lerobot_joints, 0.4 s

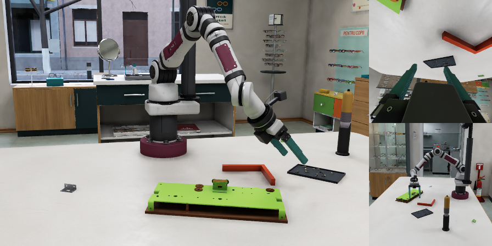R joints -15 51 87 40 64 37, 416 285 91, -13 68 -72, -98 -18 0, 72. Camera 1318 -231 385, -95 22 -20, 23 97 1
{"j1.pos": -14.9, "j2.pos": 51.2, "j3.pos": 86.9, "j4.pos": 40.1, "j5.pos": 64.5, "j6.pos": 36.5, "grip.pos": 89}

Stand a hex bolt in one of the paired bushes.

{"j1.pos": -27.9, "j2.pos": 53.7, "j3.pos": 77.6, "j4.pos": 23.7, "j5.pos": 65.1, "j6.pos": 47.8, "grip.pos": 89}
